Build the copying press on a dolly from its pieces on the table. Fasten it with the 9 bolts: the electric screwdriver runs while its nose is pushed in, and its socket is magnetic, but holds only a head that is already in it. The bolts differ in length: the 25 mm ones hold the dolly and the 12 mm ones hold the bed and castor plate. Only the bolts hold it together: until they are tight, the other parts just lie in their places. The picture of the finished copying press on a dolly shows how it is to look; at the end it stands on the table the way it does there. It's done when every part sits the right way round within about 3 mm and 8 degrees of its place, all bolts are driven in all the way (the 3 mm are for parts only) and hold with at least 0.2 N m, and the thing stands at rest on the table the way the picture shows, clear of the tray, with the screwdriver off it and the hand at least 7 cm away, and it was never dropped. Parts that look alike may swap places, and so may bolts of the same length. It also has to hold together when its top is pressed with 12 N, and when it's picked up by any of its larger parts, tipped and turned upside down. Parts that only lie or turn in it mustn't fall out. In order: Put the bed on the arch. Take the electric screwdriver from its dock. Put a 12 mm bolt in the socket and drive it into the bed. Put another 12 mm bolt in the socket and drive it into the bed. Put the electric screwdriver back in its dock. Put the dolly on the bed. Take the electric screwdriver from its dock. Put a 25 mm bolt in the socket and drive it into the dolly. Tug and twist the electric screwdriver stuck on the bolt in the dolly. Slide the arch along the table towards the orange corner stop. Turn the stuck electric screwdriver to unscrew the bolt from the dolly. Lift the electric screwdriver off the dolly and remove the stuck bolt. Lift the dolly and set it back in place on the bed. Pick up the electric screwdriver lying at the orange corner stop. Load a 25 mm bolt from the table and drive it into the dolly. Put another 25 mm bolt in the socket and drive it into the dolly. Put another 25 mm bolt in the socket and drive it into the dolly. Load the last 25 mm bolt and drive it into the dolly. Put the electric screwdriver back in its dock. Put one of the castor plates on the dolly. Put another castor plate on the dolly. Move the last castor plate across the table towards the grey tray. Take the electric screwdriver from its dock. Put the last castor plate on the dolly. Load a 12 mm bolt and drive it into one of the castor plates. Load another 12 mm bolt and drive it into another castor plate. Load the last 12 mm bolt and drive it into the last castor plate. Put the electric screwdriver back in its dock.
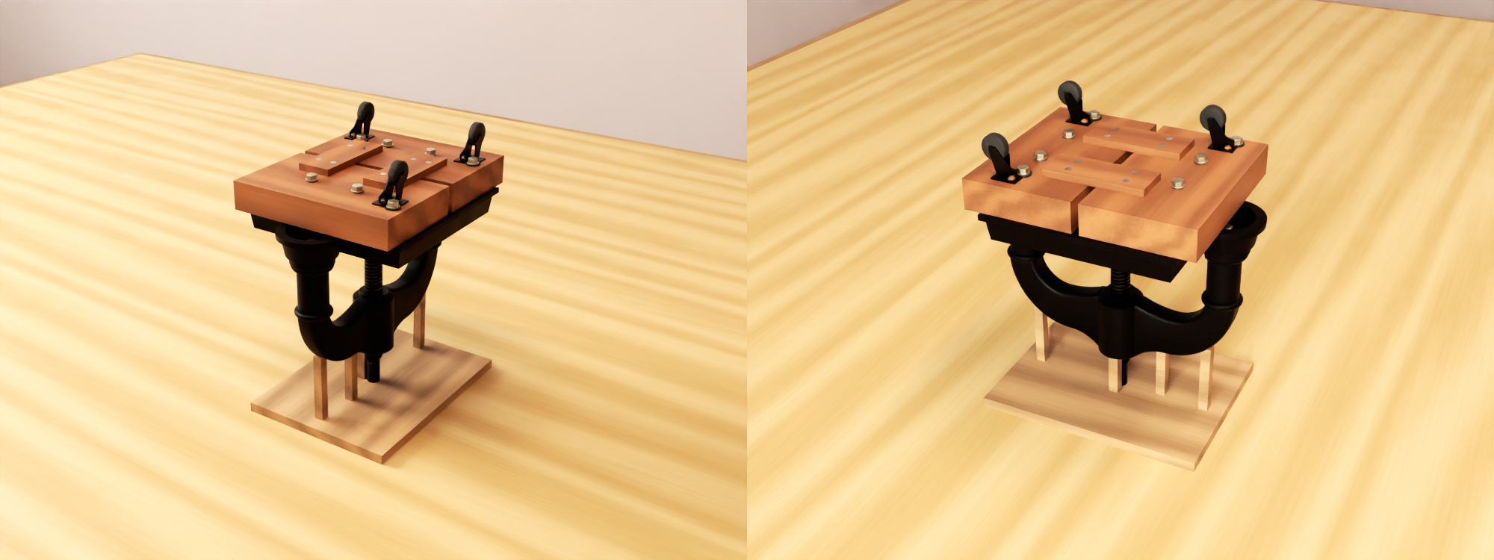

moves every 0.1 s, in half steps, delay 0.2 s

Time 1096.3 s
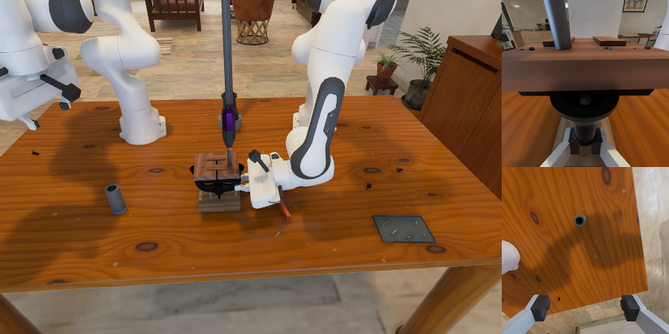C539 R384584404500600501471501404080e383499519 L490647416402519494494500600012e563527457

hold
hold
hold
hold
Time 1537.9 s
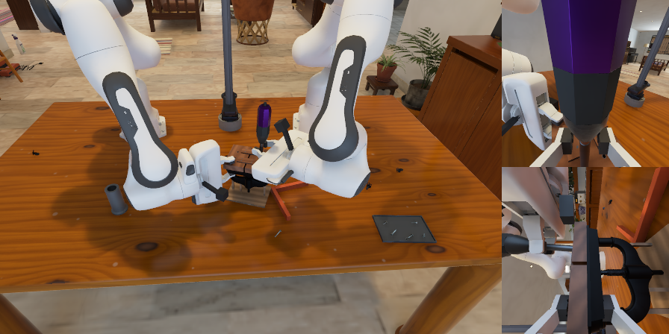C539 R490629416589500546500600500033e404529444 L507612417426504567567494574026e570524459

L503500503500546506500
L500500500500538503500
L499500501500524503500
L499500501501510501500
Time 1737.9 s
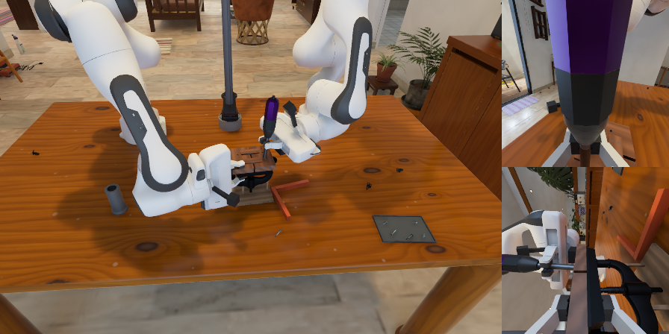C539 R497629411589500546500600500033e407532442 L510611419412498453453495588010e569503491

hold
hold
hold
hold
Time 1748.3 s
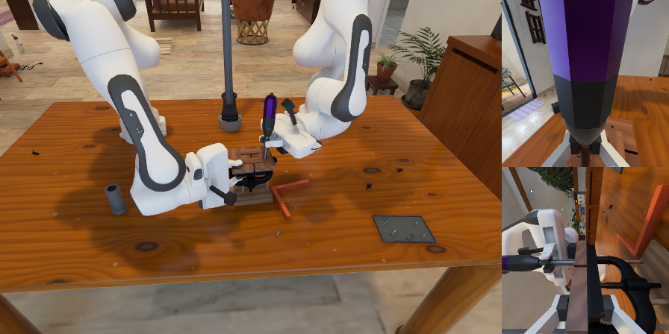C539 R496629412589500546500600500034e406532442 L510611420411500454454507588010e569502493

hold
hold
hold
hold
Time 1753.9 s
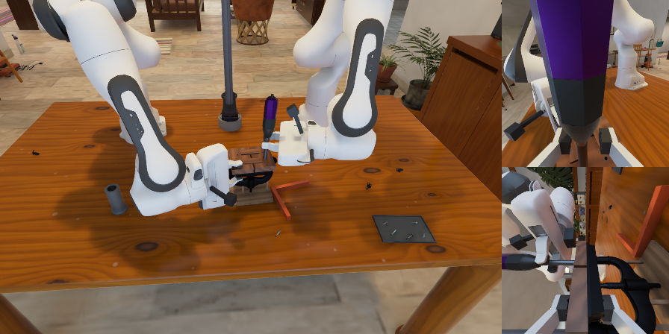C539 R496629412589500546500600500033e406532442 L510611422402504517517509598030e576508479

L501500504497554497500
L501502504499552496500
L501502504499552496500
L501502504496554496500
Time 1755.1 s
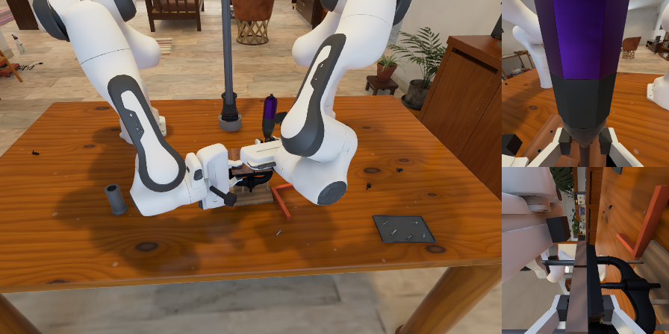C539 R496629412589500546500600500033e406532442 L512612424456513589590508543030e572527457

hold
L500500500
hold
L499500501500496500500
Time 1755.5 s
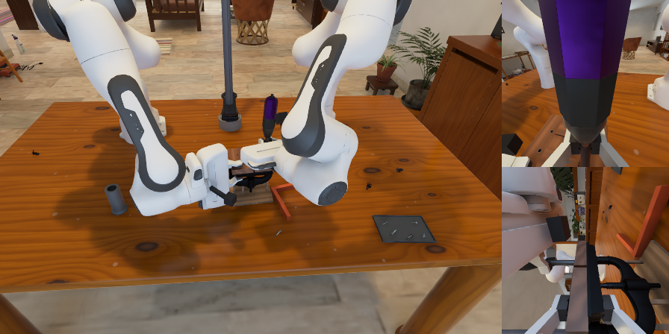C539 R496629412589500546500600500033e406532442 L512611424455513589589509544010e572527457

L499500501500490500500
L497500500500478500500
L497500500503470500500
L497500500501466499500
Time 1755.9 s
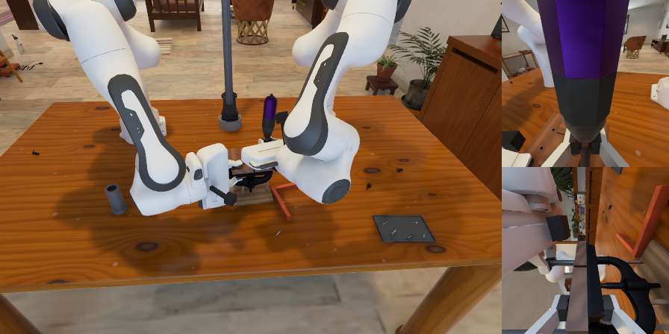C539 R496629412589500546500600500033e406532442 L511612423451514586587509548011e572526457

L496498501501466499500
L497498500503466500500
L497500500501464501500
L497500500501464499500
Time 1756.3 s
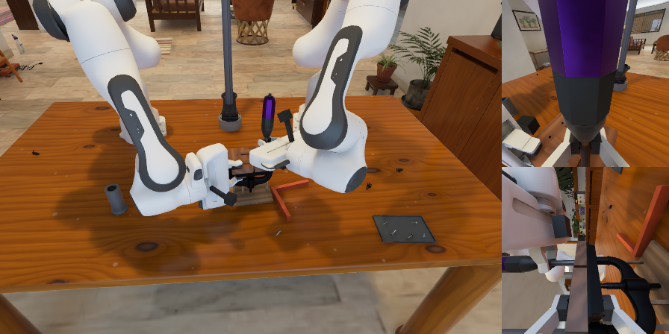C539 R496629412589500546500600500033e406532442 L511611423431514571572509569011e574520463

L497500500501466499500
L497500500501464501500
L497498500501464501500
L496500499501462499500
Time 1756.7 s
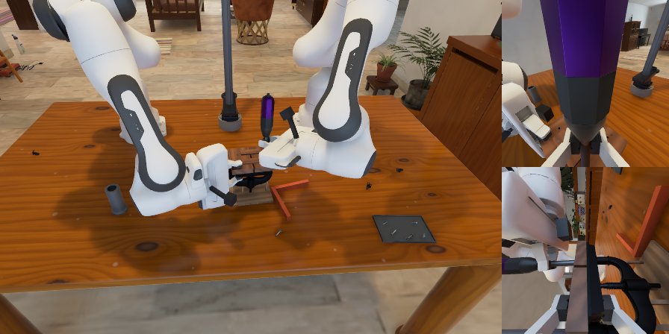C539 R495629412589500546500600500033e406532442 L510611423415514551552509585011e575514470

L497500500501466499500
L497498500501466501500
L497498500501464501500
L496500499501464501500
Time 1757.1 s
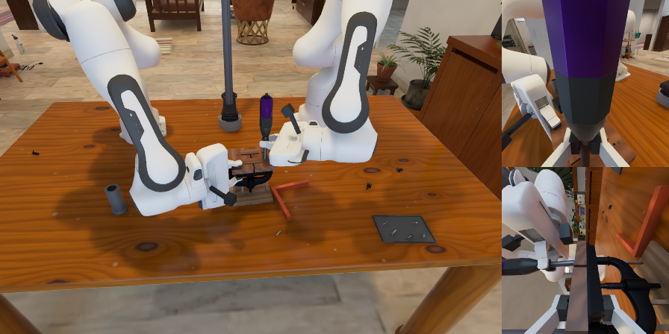C539 R495629412589500546500600500034e406532442 L510611422404514526527509596010e575509478

L497500497503466500500
L499500499501466501500
L499500499501466501500
L499500499501464501500
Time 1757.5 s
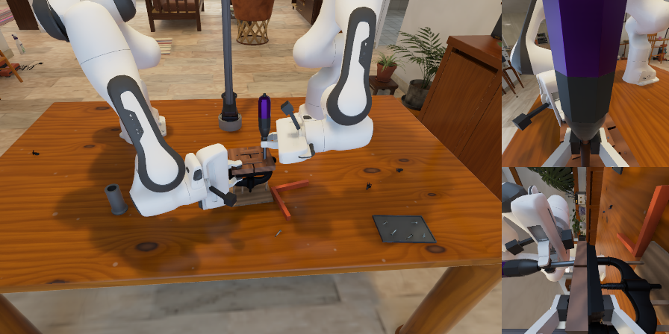C539 R495629412589500546500600500034e406532442 L509611421401513496498509600010e572504487

L497500497500462500500
L499502499500462500500
L499502499500464500500
L499502499501470501500
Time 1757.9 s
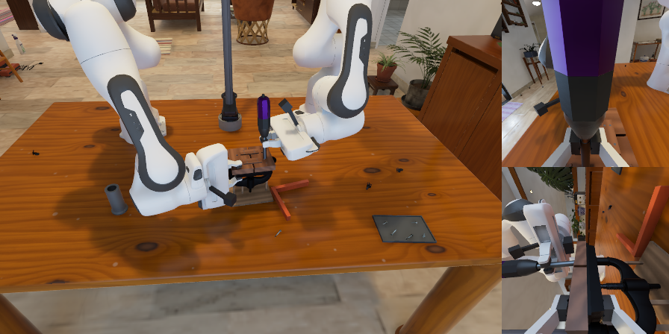C539 R495629412589500546500600500034e406532442 L509611420404513474475509596010e569502493

L499500499501476501500
L499500499501484501500
L499500501500492500500
hold
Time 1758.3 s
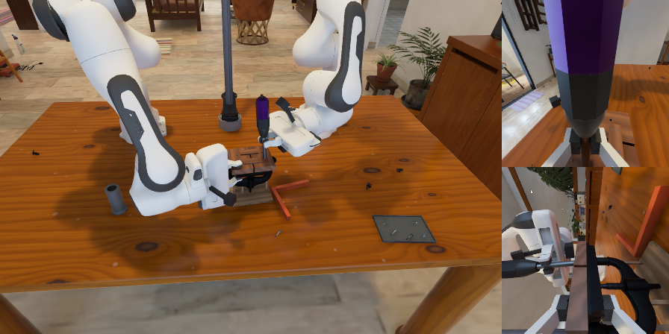C539 R495629412588500547500600500033e406532442 L510611420412513454454508589010e566500499

hold
hold
hold
L497500500
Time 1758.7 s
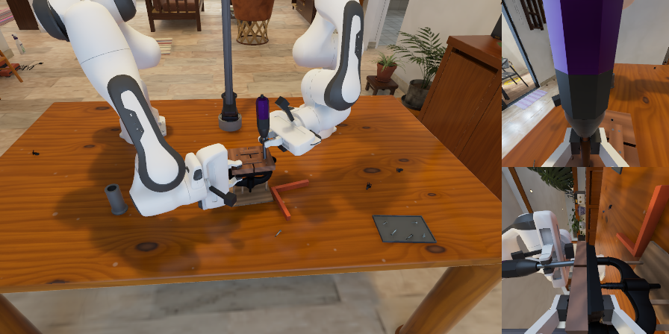C539 R495629412589500547500600500033e406532442 L510611420413514452453509588010e566500501

hold
hold
hold
hold
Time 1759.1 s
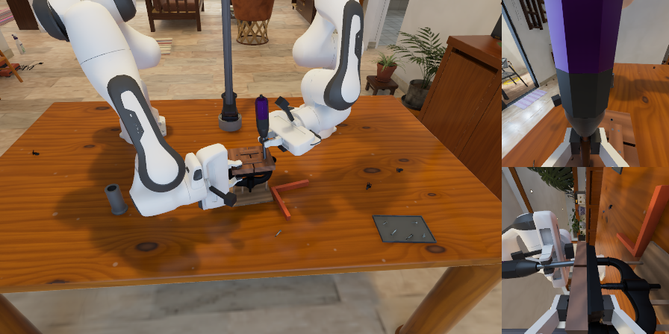C539 R495629412588500547500600500033e406532442 L510611420414514452453509588010e565500501

hold
hold
hold
hold
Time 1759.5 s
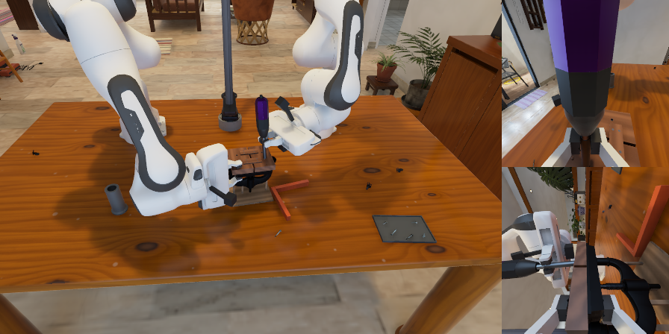C539 R495629412589500546500600500033e406532442 L509611420412514454454508589010e566500500

hold
hold
hold
hold
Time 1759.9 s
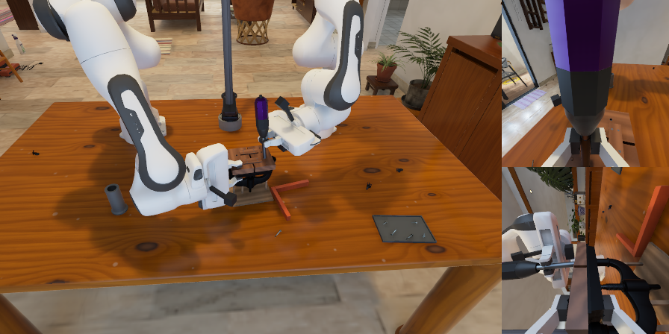C539 R496629412589500546500600500033e406532442 L509611420412514454454508589010e566500500

hold
hold
hold
hold
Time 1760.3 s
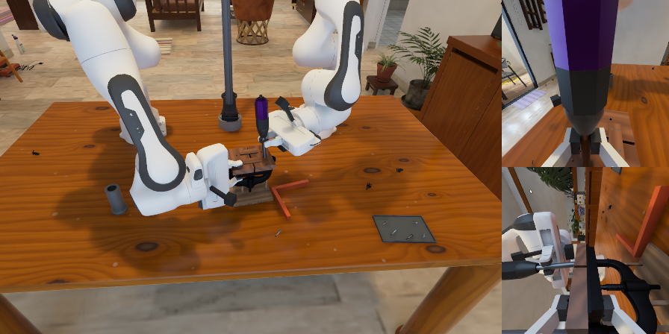C539 R496629412589500546500600500034e406532442 L510611420413514453453508588010e566500500

hold
hold
hold
hold
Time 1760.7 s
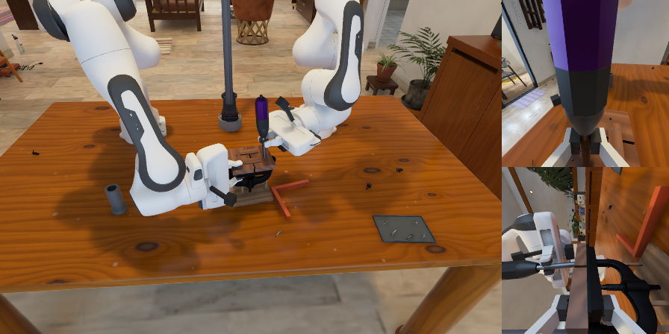C539 R496629412589500546500600500034e406532442 L510611420413514453453508588010e566500500

hold
hold
hold
hold
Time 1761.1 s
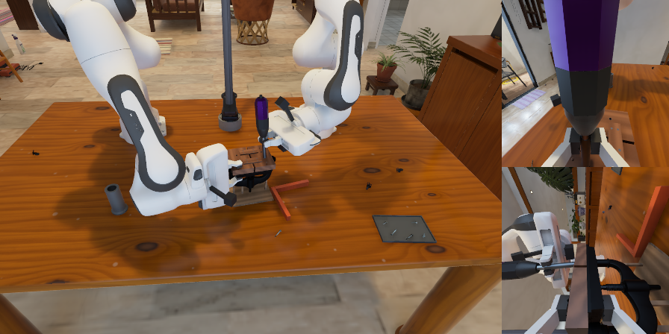C539 R496629412589501546499600500034e406532442 L510611420413514452453508588010e566500500

hold
hold
hold
hold
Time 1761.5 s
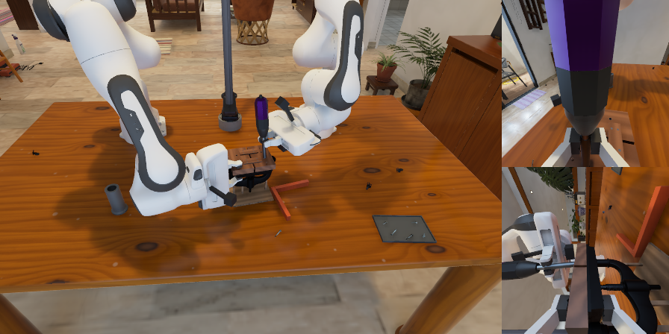C539 R496629412589500546500600500033e406532442 L510611420413514452453508588010e566500500

hold
hold
hold
hold
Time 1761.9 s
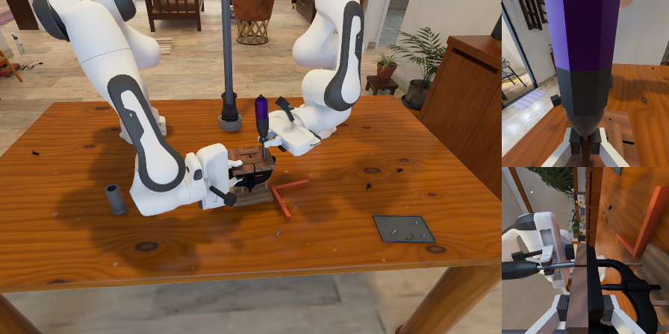C539 R496629412589500546500600500033e406532442 L510611420413514453454508588010e566500500

hold
hold
hold
hold
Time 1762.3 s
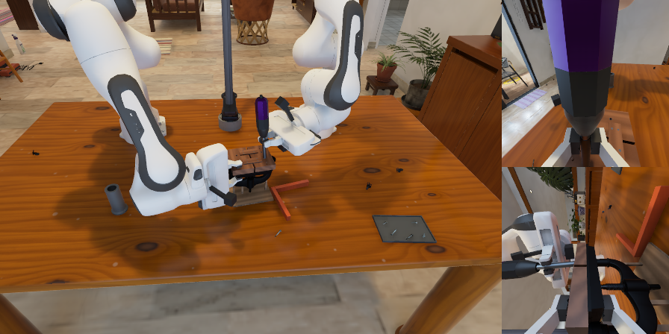C539 R495629412589500546500600500033e406532442 L510611420413514452453508588011e565500501

hold
hold
hold
hold
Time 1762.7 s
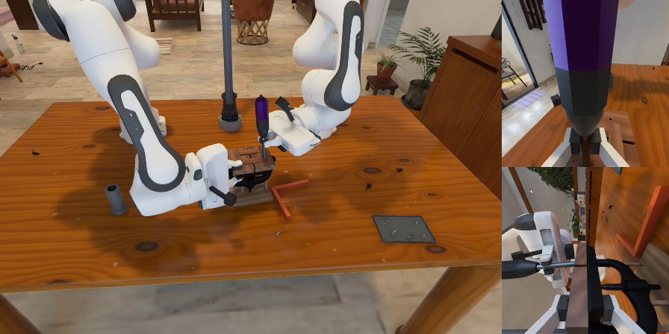C539 R495629412589500546500600500033e406532442 L509611420413514453454508588010e566500500

hold
L499500499499502501519
hold
hold
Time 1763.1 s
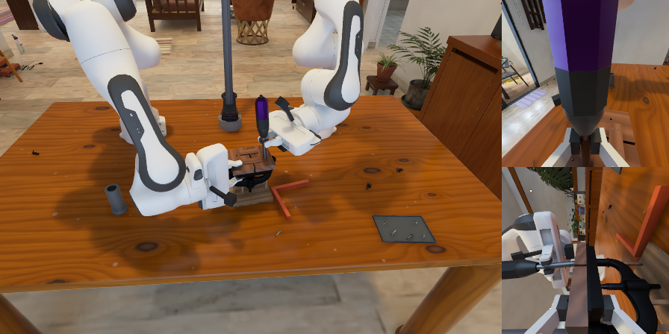C539 R495629412589500547500600500034e406532442 L510611420414514452452508588010e565500501

hold
L500500500500502500500
L499500501503510500500
L499500501503522500500
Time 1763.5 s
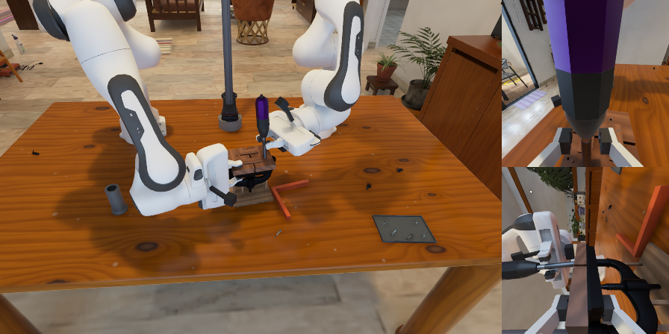C539 R496629412589500546499600500033e406532442 L509611420413513453454509588029e566500500

L499498501503536500500
L500498503504546499500
L500500503504552499500
L500500503506554500500
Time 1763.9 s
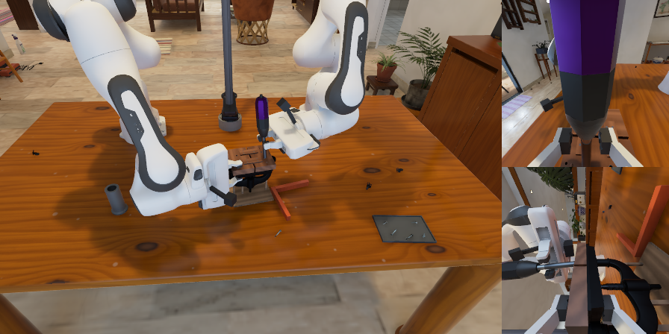C539 R496629412589500546500600500033e406532442 L509611420405514471472507596029e568501496

L500500503506554500500
L500500503504554499500
L500502506503554500500
L500500506503554500500
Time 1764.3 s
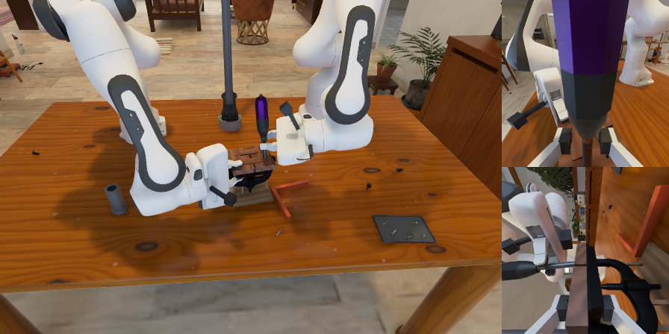C539 R496629412589500546500600500033e406532442 L509611421402516515516502599029e573506483

L500502503504554499500
L500502503504554499500
L500502506506554500500
L500498503504554501500
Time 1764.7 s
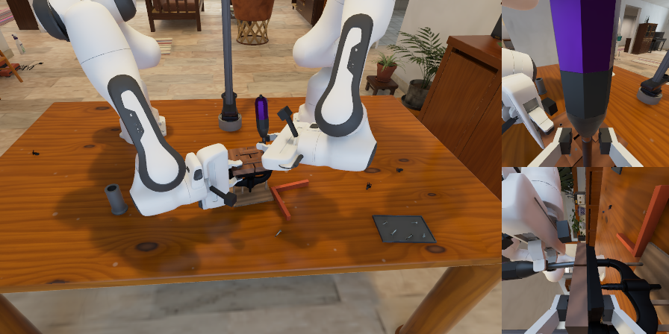C539 R496629412589500546500600500033e406532442 L509612422417516553553499585029e575514470

L500500503503554500500
L503500503504552499500
L503500503504544499500
L500500503503534500500
